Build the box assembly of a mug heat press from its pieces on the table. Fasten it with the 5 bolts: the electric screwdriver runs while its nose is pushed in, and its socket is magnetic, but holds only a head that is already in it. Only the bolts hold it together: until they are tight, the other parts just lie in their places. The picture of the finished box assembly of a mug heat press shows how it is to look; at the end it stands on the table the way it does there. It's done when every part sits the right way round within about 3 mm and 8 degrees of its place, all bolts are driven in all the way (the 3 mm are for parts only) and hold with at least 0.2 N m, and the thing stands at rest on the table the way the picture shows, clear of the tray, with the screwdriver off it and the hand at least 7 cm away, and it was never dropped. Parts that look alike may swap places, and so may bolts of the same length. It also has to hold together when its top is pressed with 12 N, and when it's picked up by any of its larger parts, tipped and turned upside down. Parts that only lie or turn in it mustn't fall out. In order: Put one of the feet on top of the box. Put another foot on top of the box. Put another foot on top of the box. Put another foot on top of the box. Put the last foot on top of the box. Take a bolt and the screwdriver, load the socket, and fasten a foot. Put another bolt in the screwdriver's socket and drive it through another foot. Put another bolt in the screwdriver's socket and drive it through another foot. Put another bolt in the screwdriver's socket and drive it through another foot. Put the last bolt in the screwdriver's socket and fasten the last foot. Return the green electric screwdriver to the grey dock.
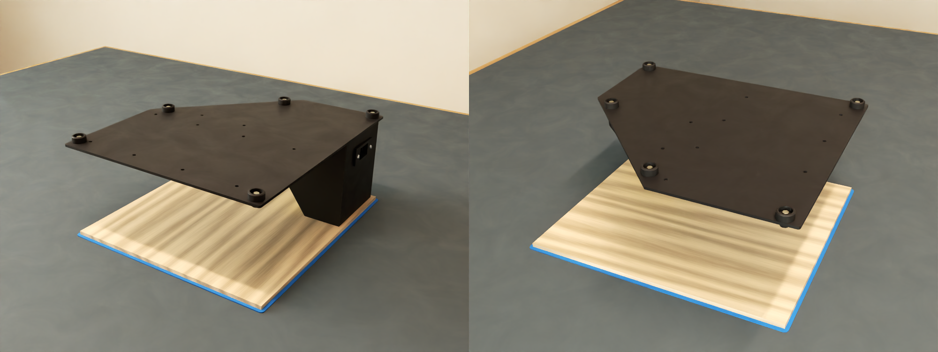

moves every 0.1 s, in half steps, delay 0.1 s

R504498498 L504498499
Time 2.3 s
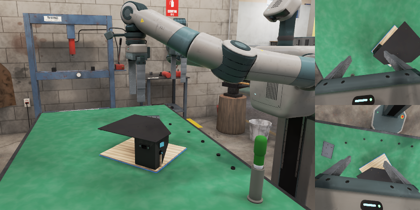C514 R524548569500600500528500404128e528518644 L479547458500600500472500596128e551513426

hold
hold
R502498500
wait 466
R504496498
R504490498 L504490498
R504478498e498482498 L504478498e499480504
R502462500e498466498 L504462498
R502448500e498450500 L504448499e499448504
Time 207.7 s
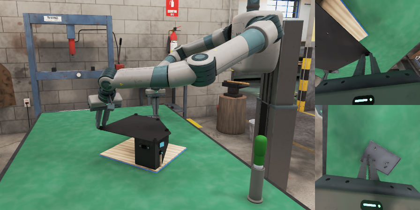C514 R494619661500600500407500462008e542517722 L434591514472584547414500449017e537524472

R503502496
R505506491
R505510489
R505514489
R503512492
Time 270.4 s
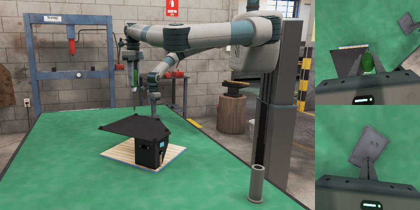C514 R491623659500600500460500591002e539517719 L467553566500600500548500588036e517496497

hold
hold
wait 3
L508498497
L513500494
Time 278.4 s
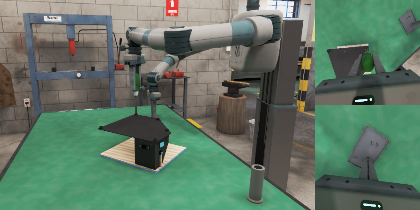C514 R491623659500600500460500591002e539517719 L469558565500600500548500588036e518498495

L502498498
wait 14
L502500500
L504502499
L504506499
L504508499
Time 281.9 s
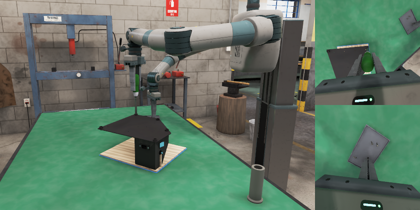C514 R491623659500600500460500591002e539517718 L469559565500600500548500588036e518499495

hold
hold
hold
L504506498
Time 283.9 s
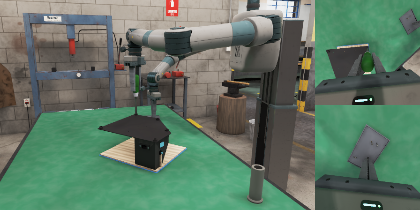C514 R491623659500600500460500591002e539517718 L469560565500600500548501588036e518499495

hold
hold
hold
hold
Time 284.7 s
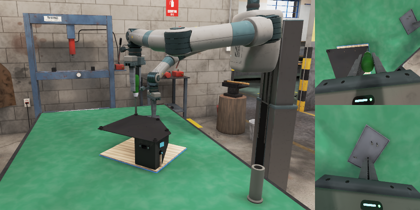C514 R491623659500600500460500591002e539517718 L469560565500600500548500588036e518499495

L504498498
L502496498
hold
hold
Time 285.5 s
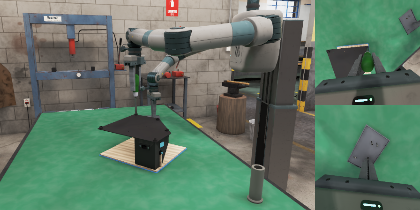C514 R491623659500600500460500591002e539517719 L469559565500600500549500587036e518499495

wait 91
R502496498
R501482496 L502492498
R501462490500498500500 L504484498
R496448468490492503500 L504468498
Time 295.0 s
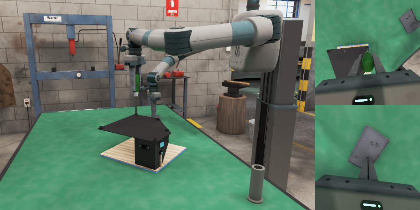C514 R491623659500600500460500591002e539517719 L469559565499600500549501587036e518499495

R493444442477484507500 L504454499
R492454426467478508500 L507454509
R490464427465476511500 L509464523
R491476433463476513500 L511476535
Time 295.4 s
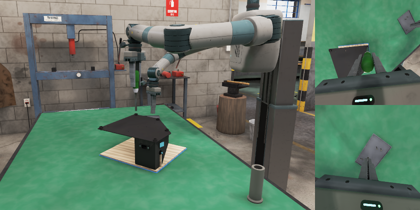C514 R490614651497599489452508588002e539514721 L470554565500600500548500587036e518496495

R490480439464476515500 L511486541
R492482440464478517500e518514514 L514494545
R493482442464478519500 L516498544e490498534
R493484442466478520500 L516500542
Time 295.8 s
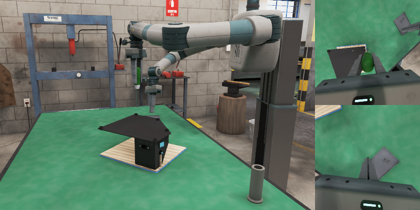C514 R488610639493594467439522576002e543516723 L471551572500600500549501587036e516495500

R491486443466478520500 L514500543
R491488443467480522500 L514504543502500500500
R491488445465482523500 L514506543
R493486446465482525500 L515506540
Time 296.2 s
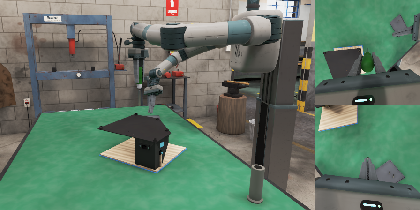C514 R486608630488586450428527564002e546520725 L473551579500600500549501587036e514495506

R491484445467482526500 L515506540
R491486445467484526500 L515510534
R493486442467484526500 L512514529
R492488440467486528500 L508516515
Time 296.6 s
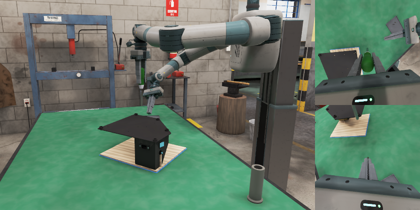C514 R484606620483569430416527547002e550528725 L475554587500600500549500587036e513496511

R492486437468486530500 L505512507
R490486437470488530500 L504508501
R492484435470488530500
R489482431468490532500 L502498498
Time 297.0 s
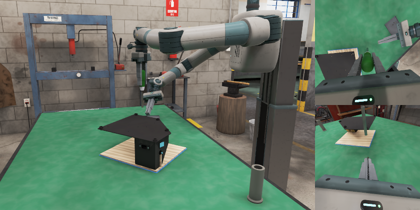C514 R482604609480551416408520534002e555542720 L476557590500600500549500587036e513498513

R490480427468492532500
R489480429472494530500
R489480433475496525500
R493482442480498521500
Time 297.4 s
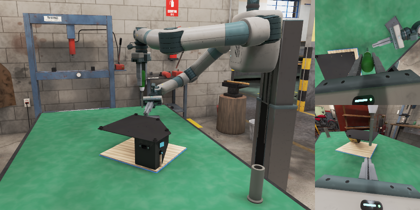C514 R480601597478530407404508526002e561558709 L476557590500600500549500587036e513498513

R494486452486500516500
R498490470493500509500
hold
hold
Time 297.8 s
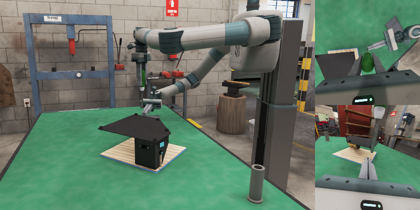C514 R478599588476518405403501525002e563566700 L476557590500600500549500587036e513498513

hold
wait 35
L506500497
L511510493
L517518490
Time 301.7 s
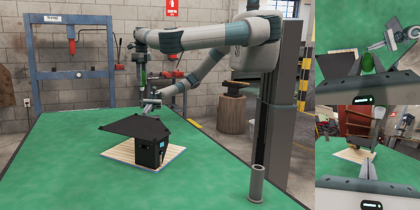C514 R478599588476518405403501525002e563566700 L476557590500600500549500587036e513498513

L517518488
L513512490
R502496500 L507510493
L504508498
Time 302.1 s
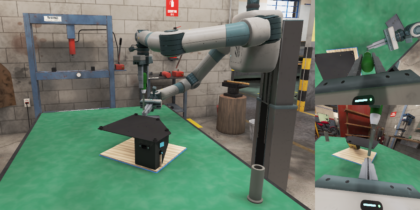C514 R478599588476518405403501525002e563566700 L478560588500600500549500587036e514501511

L502508498
L502506500
L504506498
R502496498 L504506498
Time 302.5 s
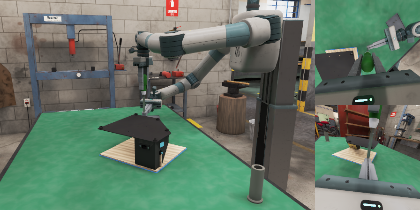C514 R478599588476518405403501524002e563566700 L478562588500600500549500587036e514502511

L504508498e498500502
L502508498
hold
R502492498496500502500 L502506500
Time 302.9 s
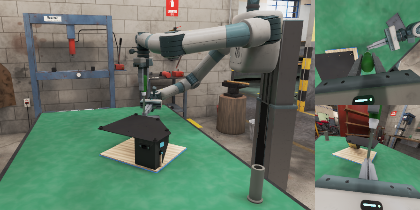C514 R478599588476519405403501525002e562566700 L478563588500600500549500587036e514502510

R503492496490500503500
R503494496484500504500 L504508498
R503494496480500505500
R501492496479500507500
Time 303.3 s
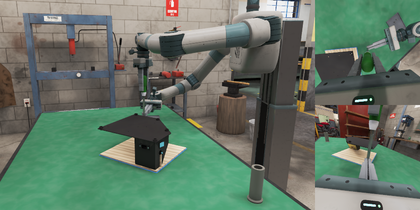C514 R478599588476515404403501525002e564569698 L478564588500600500549500587036e514502511

R501492496481500507500
R502494498484500504500
L504500499
R504494498494500501500 L504498499
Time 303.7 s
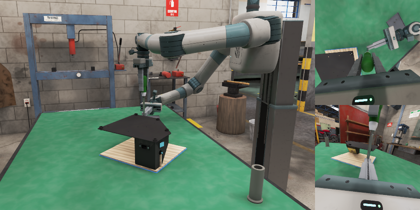C514 R478599588476504403403500525002e567574692 L478564588500600500548500587036e514502511

L504496499
L504496499
hold
L502498500
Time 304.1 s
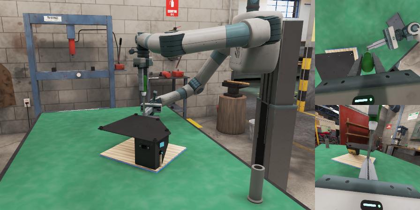C514 R478598587475502403403501525002e568575691 L478563588500600500549500587036e514502511

hold
hold
hold
hold
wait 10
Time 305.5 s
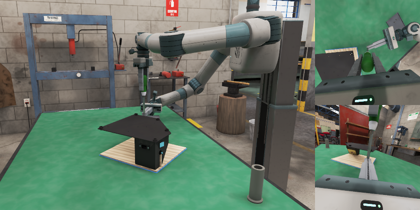C514 R478598587475502403403501525002e568575691 L478563588500600500549500587036e514502511

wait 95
R502496500500500502514
hold
hold
R502500500
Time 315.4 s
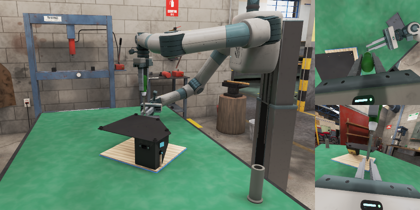C514 R478598587475502403403500525016e568575691 L478564588500600500549500587036e514502511

R503502510500500498500 L504490498
R504506528499502496500e503492508 L504482498
R488500546497510492500 L499468492500502500500
R461482554492520485500 L494458485
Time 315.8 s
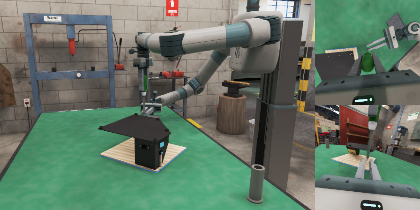C514 R478599589475502403403501525016e568574692 L478563588500600500549500587036e514501510

R436460549485528478500 L486454474500504500500
R422446536482532472500 L481456464500508500500
R419444529482532470500 L478462456500510500500
R420444524482532470500 L476468453500512500500
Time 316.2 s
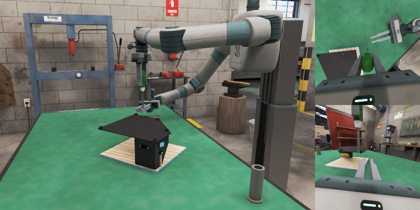C514 R471595597464499407407512536016e570573695 L477557585500600500550500587036e514497508

R423446528482532470500 L476470453500512502500
R425448530482532470500 L476470453500512502500
R427454532482532470500 L476472453500512502500
R431460531480532470500 L475472451500514500500
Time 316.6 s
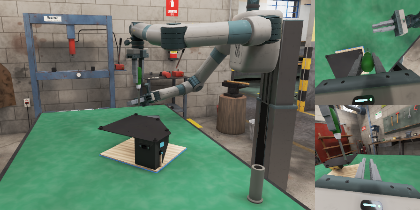C514 R454585603444498417422536551016e567570697 L471551576500600500557500582036e515494503

R434466535480530470500 L473474451498516500500
R438470536480530470500 L473474449498516500500
R443472540480530470500 L473476451500516500500
R449478539480530468500 L473480451500516500500
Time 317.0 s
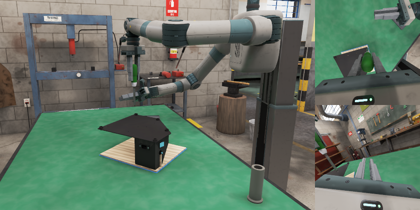C514 R442579609430501429441556559016e563566699 L466547568500600500564500576036e516491499

R453482540478530469500 L473482449500516502500
R455488540478528469500 L473482449500518502500
R459492540478528471493 L473484447500518502500
R461494541480528470500 L473484447500518500500
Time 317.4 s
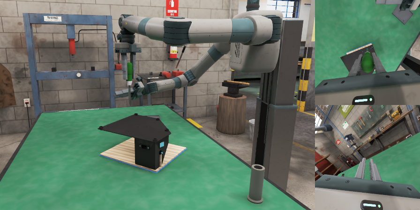C514 R433576616419507442464573558016e558561703 L461544559500600500572500569036e517490495

R465500541480528468500 L473488447498518500500
R471506542480528468500e472472506 L471488449498518500500e503486494
R477510541480528468500 L471492449500518502500
R481512539480528468500 L471494449500518502500
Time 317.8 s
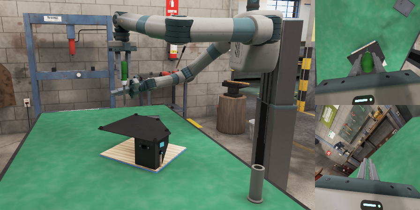C514 R426576624412516455489585552008e553555705 L456542550500600500579500561036e518488493

R485514536478526469500 L473498447500518500500
R489518536478528469500 L473500447500518500500
R493522537480528468500 L473502447500516500500
R499526536480528466500 L473502449498516502500
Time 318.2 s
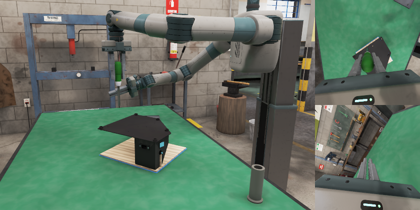C514 R422579630410528467514591540008e550552705 L450542541500600501586500551036e519487491

R502526534480526466500 L473504449498516502500
R508530533480526466500 L473506449500516502500
R512532531482528468500 L471508449500516500500
R516534528482528468500 L471508449500514500500
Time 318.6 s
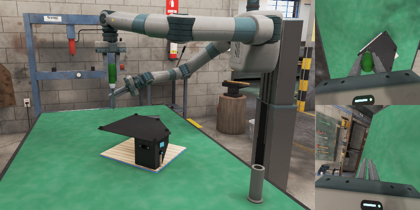C514 R422584637413543477538590524008e548550705 L445544532500600500591500543036e519487490

R521534523481528466500 L473510451498514500500
R525534523481528466500 L475512451498512502500
R531536520483528466500 L476514453498512502500
R537538519483528466500 L476518453500510502500
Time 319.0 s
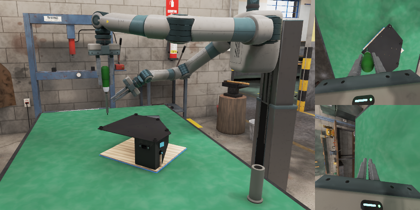C514 R425591642420558486558581505008e547549704 L439546523500600500594500534036e519488491

R541538517483528466500 L478522458500510500500
R544538516485528464500 L484526468500508500500
R550536514487528463500 L491524479
R554534513487528463500 L497520490
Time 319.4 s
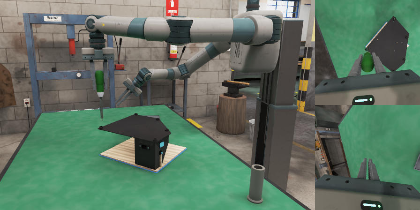C514 R431598645432572492573567486008e546550702 L435551515500600501596499529036e518489493

R560534510487528463500 L501512496
R564532508489526463500
R568530507491526463500
R571526507491526461500
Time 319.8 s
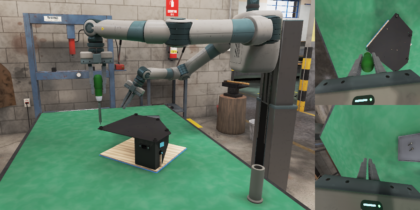C514 R441604647448586496582548469008e545550700 L434554514500600500596500528036e518491494

R575524504493526461500
R577522502495526460500
R579518502497526460500
R583516503497524460500
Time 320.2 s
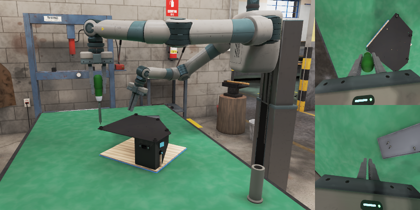C514 R454609648469595498584526453008e544551698 L434554514500600500596500528036e518491494

R583518503499522460500
R577526504499520464500
R557532503501514474500
R536536501500508484500
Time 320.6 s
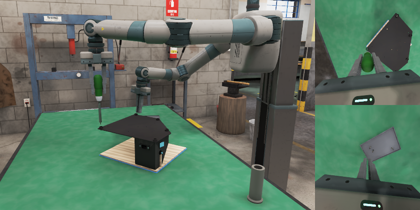C514 R468613648492600500581506441008e544552696 L434554514500600500596500528036e518491494

R518530502501504492500
hold
hold
hold
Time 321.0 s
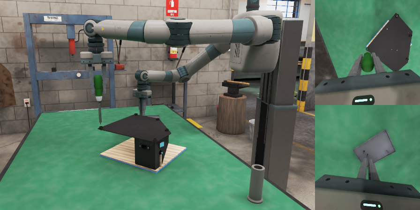C514 R472619649500600500579500438008e545554695 L434554514500600500596500528036e518491494

hold
hold
hold
hold
hold
R502498500
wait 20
R502500502
R505504507
R506510511
R506514513
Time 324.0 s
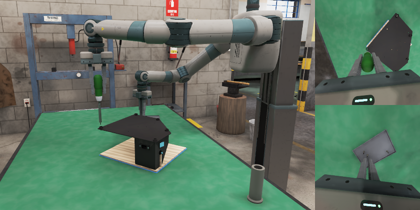C514 R472619649500600500579500438008e545554695 L434554514500600500596500528036e518491494

R505516509
R503512506
R502508502
R502504500
